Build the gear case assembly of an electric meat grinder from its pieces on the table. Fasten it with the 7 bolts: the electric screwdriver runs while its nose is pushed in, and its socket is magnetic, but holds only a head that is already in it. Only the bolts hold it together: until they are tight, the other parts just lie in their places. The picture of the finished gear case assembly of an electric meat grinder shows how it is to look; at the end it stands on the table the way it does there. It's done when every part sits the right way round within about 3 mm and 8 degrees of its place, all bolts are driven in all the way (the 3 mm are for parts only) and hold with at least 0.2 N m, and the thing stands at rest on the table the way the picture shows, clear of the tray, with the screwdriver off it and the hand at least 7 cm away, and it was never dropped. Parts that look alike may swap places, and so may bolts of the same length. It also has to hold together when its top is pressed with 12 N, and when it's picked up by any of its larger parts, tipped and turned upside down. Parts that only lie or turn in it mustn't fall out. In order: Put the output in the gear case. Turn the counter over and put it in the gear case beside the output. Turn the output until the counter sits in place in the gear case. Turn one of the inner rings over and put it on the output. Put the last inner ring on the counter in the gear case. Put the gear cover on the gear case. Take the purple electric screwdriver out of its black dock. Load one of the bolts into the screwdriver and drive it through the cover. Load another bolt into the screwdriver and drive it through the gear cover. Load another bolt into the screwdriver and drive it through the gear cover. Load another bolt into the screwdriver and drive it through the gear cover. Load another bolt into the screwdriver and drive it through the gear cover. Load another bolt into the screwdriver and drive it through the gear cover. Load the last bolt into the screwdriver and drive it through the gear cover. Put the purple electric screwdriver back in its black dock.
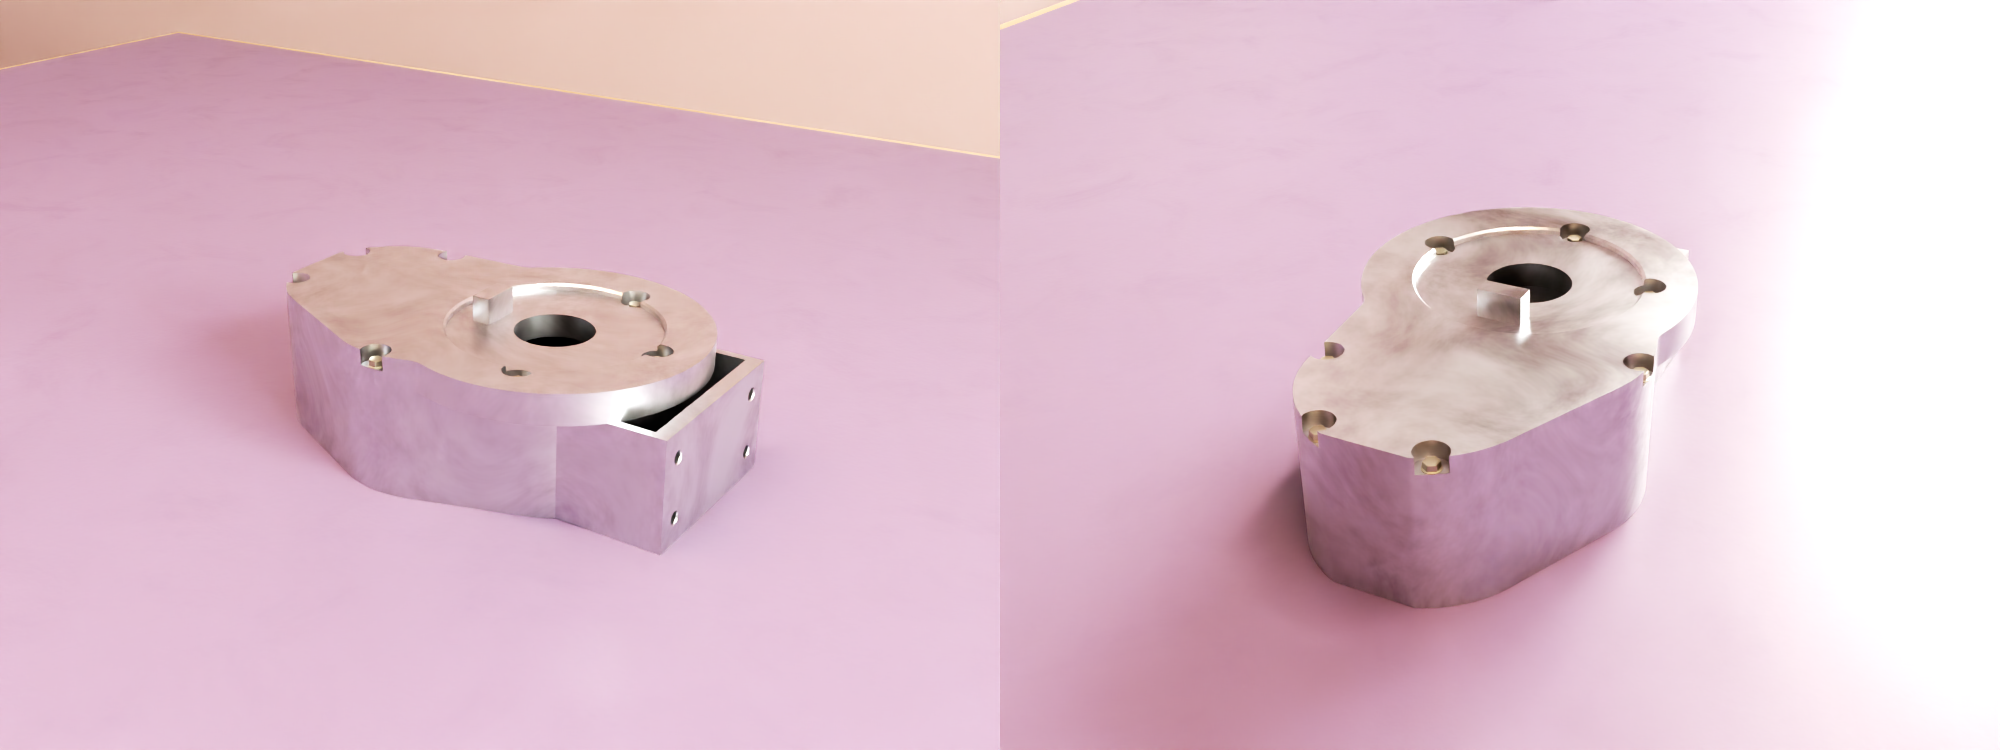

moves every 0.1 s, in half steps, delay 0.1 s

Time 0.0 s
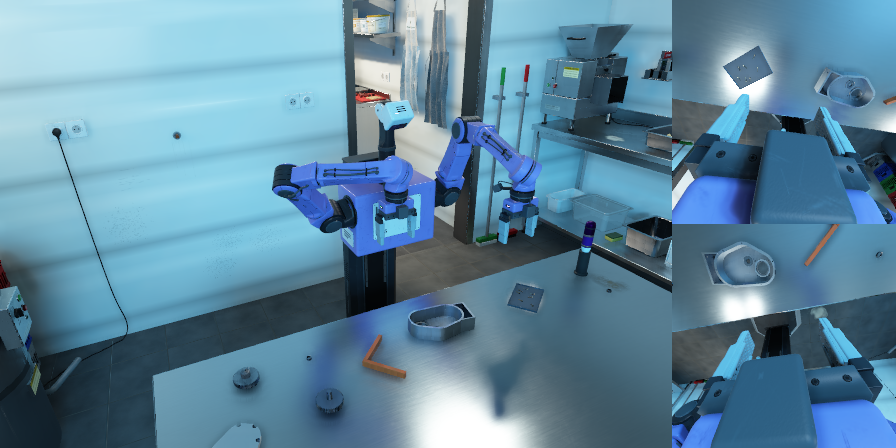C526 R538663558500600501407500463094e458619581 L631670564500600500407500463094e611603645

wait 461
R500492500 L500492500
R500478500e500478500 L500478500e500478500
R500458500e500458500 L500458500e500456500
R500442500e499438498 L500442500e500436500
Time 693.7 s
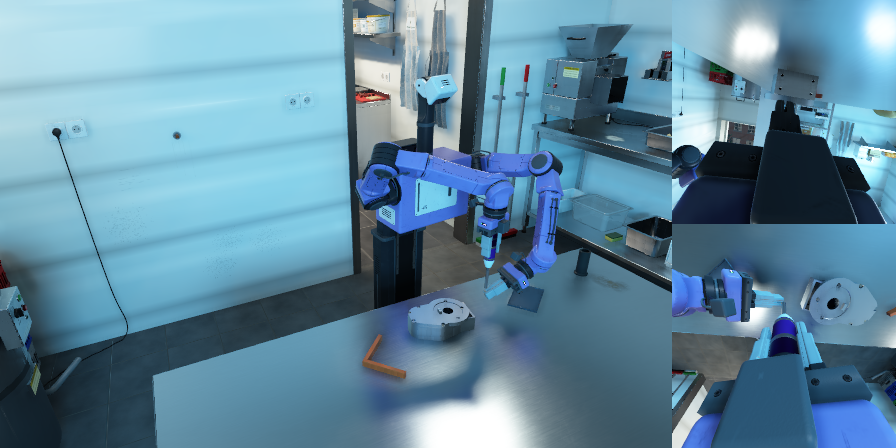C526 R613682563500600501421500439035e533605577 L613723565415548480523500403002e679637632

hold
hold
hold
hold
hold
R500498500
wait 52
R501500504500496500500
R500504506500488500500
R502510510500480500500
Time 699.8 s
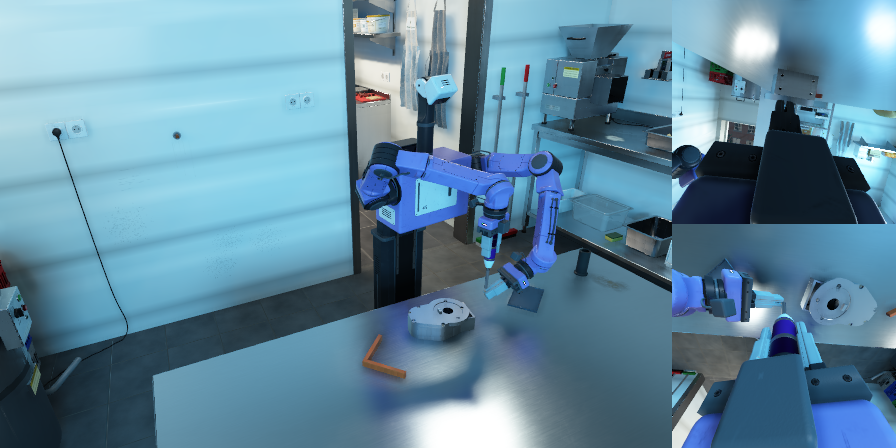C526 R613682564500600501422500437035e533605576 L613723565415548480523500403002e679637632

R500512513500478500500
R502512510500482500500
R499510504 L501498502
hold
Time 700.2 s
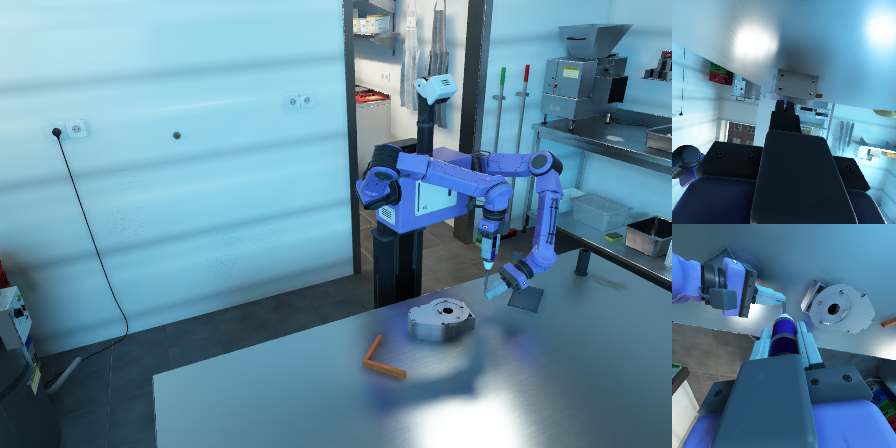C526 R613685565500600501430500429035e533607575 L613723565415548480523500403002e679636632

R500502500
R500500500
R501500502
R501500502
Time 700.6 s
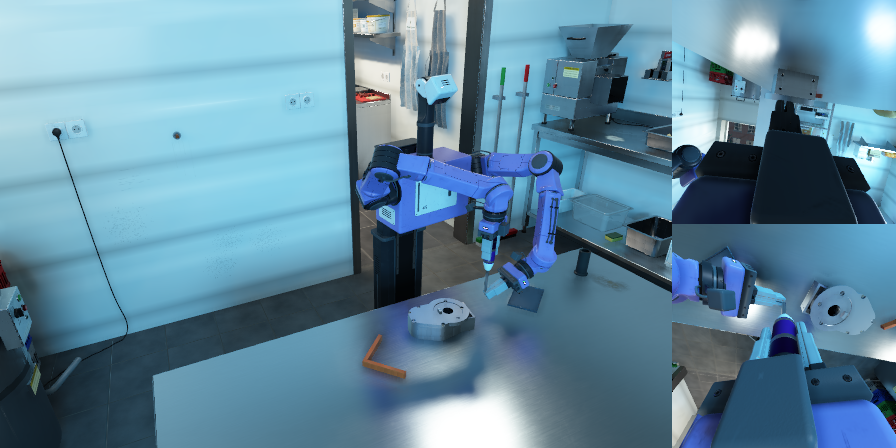C526 R613685565500600501430500429035e533607575 L613723566415548480523500403002e679636632

R499500503
hold
R496498499
R497498497
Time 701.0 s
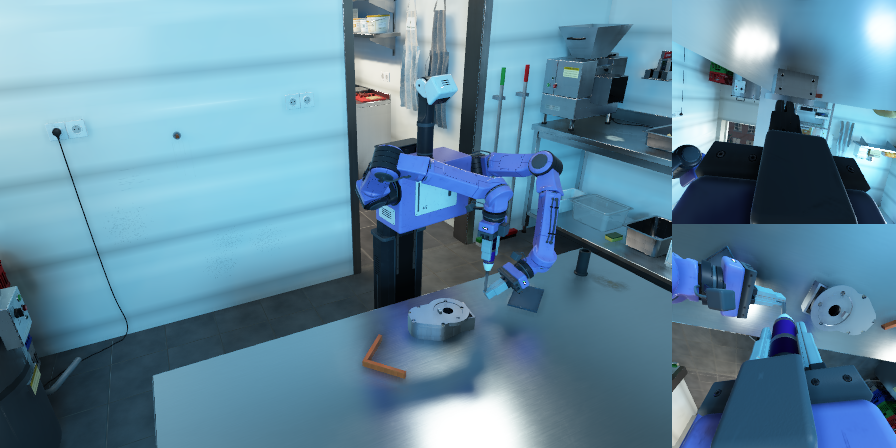C526 R613686565500600501430501429035e533607575 L613723566415548480523500403002e679636632

R499498496500504500500
R501498497
R503498501498504501500
R501498502498498501500
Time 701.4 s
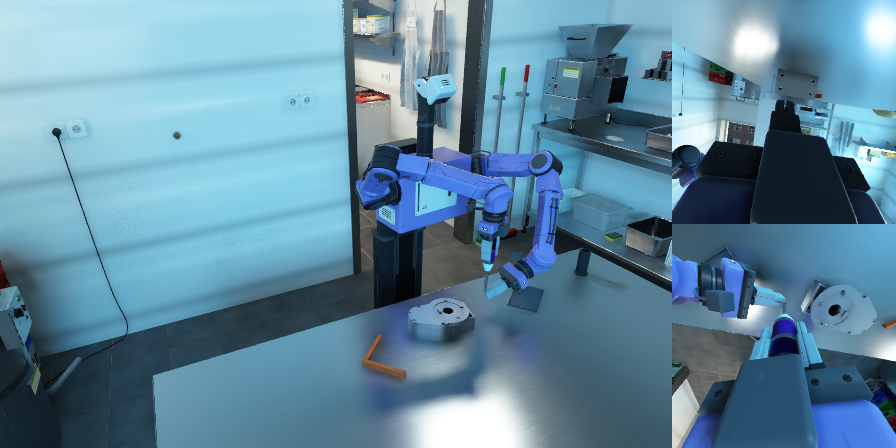C526 R613686565500600501429501430035e533607575 L613723565415548480523500403002e679636632

R499500504498492501500
R499500503500490500500
hold
R498498501500498500500
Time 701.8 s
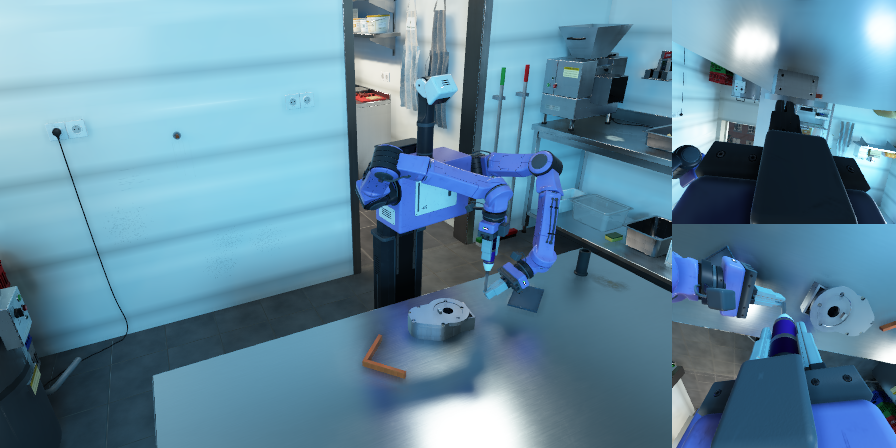C526 R613686565500600500432500427035e533607575 L613724566415548480523500403002e679636632

R500498500500504500500
L500498500
hold
hold
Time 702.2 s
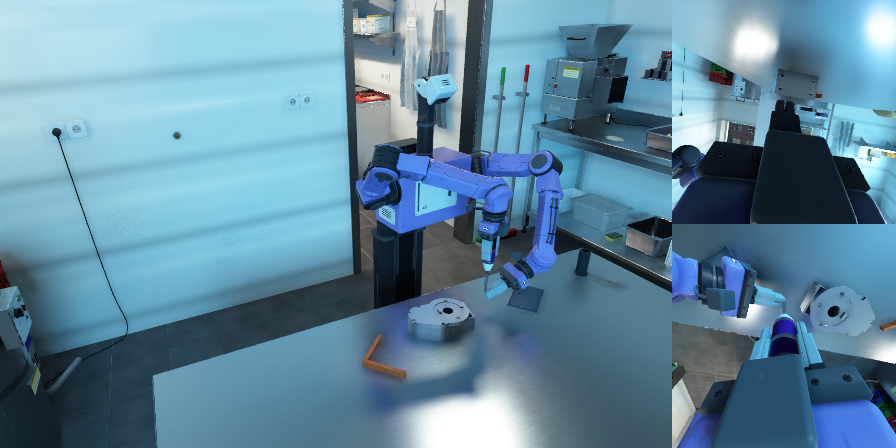C526 R613686565500600500430500428035e533607575 L613723565415548480523500403002e679636632

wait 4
R501496502
R499496504
hold
R499498503
R499498498
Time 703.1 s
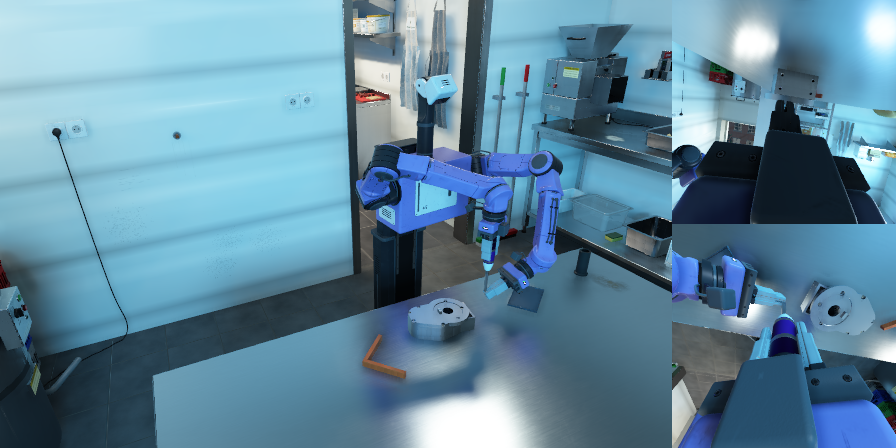C526 R613686565500600500430500428035e533607576 L613723565415548480523499403002e679636632

hold
R501498497
R502498499500502500500
R503498501500504500500
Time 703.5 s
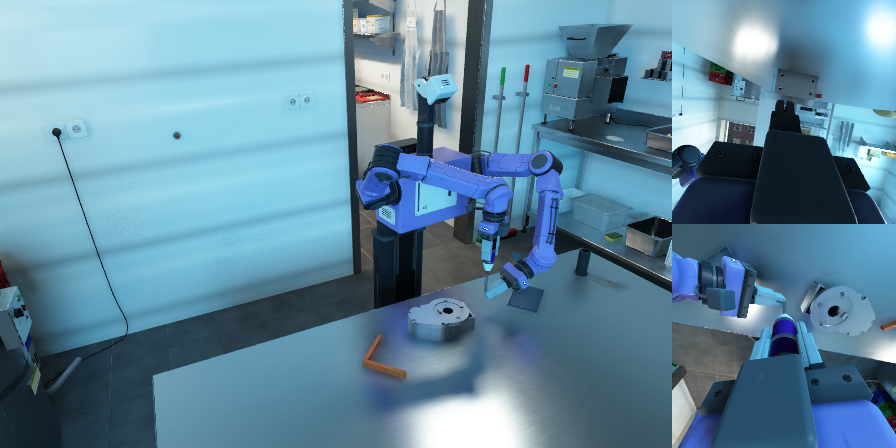C526 R613686565500600501430501428035e533607575 L613723565415548480523500403002e679636632

R501498504500506500500
R499498504
R497500503e494504496
R496500501499494498500
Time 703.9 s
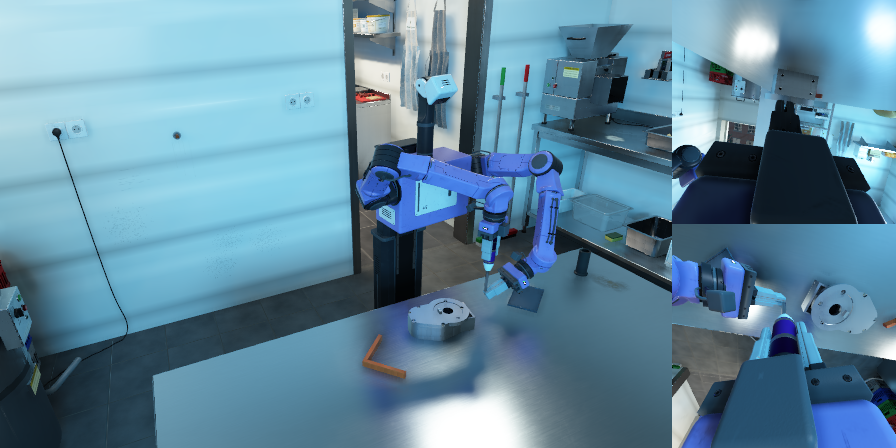C526 R613686565500600501428500430035e534606576 L613723566415548480523500403002e679636632

R497498499500490500500
R499498498500490500500
hold
R503496501500502500500
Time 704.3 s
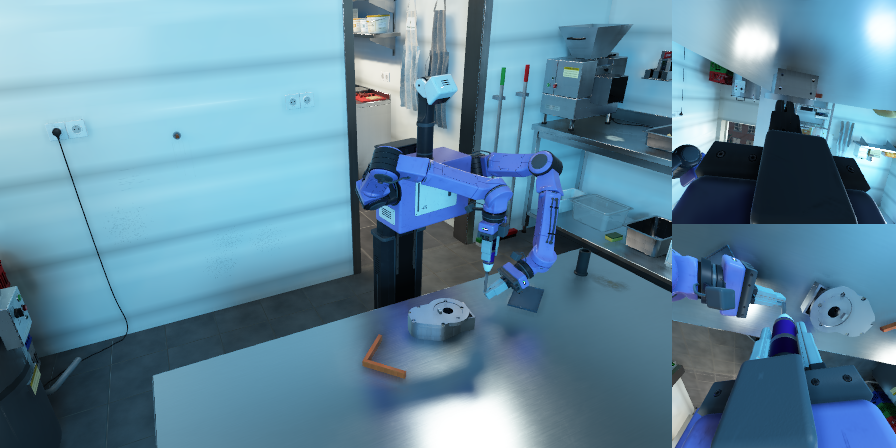C526 R613686565500600501432501427035e533608575 L613723565415548480523500403002e679636632

R501494502
R500494500500504500500
hold
R500496500500502500500
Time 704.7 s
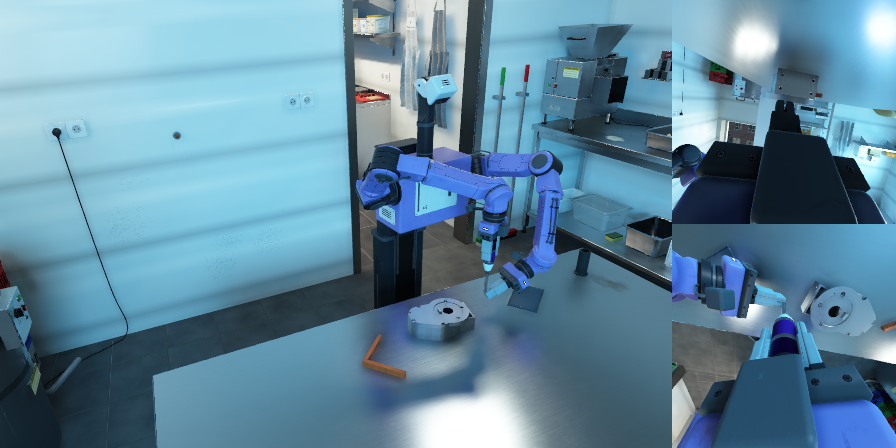C526 R613686565500600501431501428035e533607575 L613723565414548480523499403002e679636632

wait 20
R498498501
hold
L498502501500500500514
L498502501500500500506
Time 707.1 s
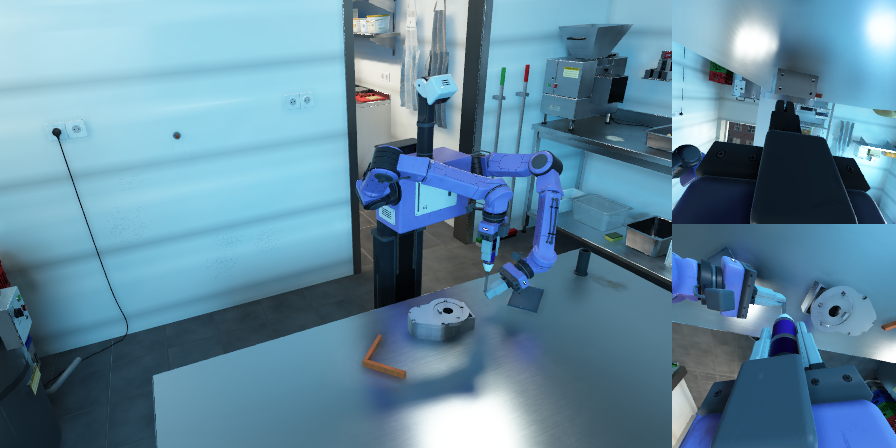C526 R613686565500600501430501428035e533607575 L613723565415548480523500403002e679637632

hold
R501498502 L500498500
L503498501
L510498503
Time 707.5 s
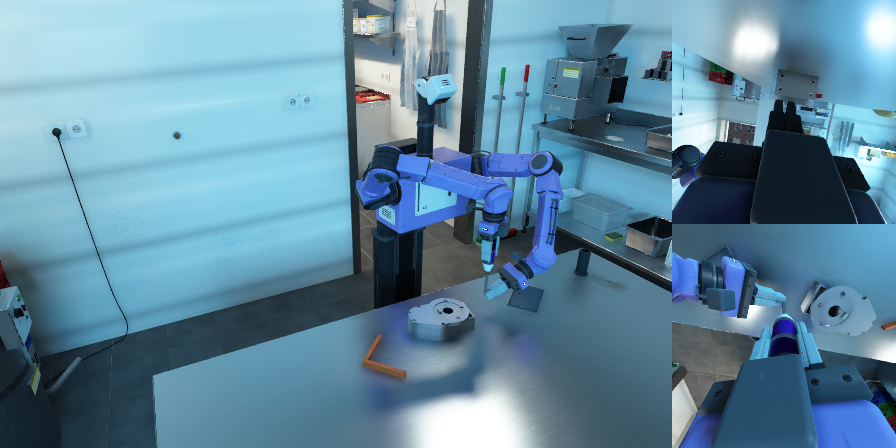C526 R613686565500600501430501428035e533607575 L613724565415548480523500403005e679637632

L519498506
L538494510
R500496500 L556488514
R497494497 L575474519
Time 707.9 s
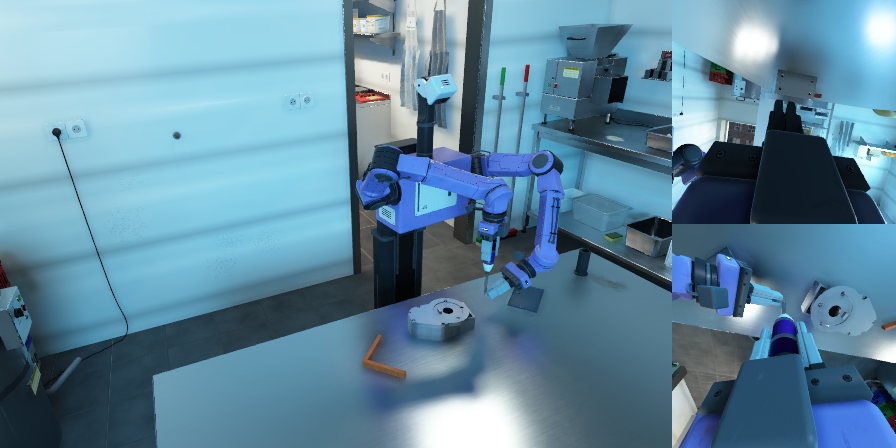C526 R613686565500600501430501428035e533607575 L617723566415548480523500403005e681636635

R490490491 L585462522
R474488475 L587454524
R455488459 L582452519
R434492437e440512486 L565460515
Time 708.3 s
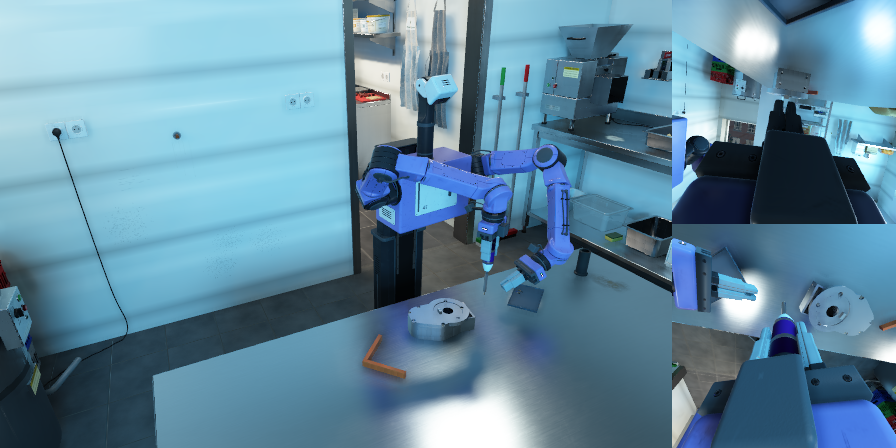C526 R611685563500600501430501429035e529607575 L632717570415548479523499403005e686631642

R420496421 L544472510
R415500414 L523486504
R418502415e434526488 L509494501
R428506426 L503496501
